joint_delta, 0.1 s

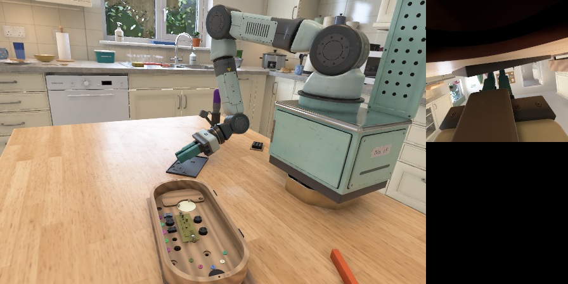R joints 69 75 0 126 120 74 -19, 304 -300 28, 90 -2 -43, 3 100 0, 12. Camera 606 414 370, -47 -81 -35, -87 48 7

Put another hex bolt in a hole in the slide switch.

R500503500497500500500500
